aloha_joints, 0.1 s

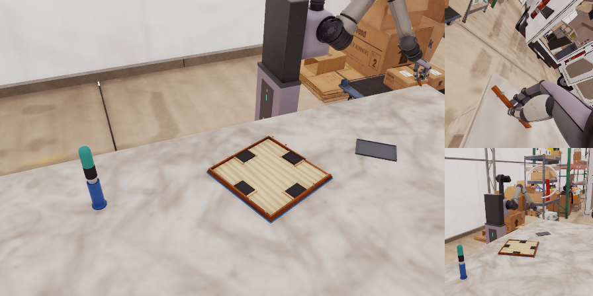R joints 143 -8 -25 124 -38 18 57, 465 -288 68, 0 1 -100, 90 -44 0, 2, tips 13 32 105, 20 46 106, 5 46 106, -8 35 48. Torso joints 665. Base. Camera -943 -1497 914, 27 74 -61, 94 -35 0
[2.498, -0.141, -0.428, 2.172, -0.660, 0.310, 0.990, 0.02, 0.013, 0.032, 0.105, 0.020, 0.046, 0.106, 0.005, 0.046, 0.106, -0.008, 0.035, 0.048, 0.665, 0.000, 0.000, 0.000]

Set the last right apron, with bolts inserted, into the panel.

[2.611, 0.004, -0.502, 2.192, -0.880, 0.302, 0.962, 0.00, 0.014, 0.041, 0.102, 0.019, 0.042, 0.104, 0.005, 0.042, 0.104, -0.008, 0.035, 0.049, 0.665, 0.000, 0.000, 0.000]
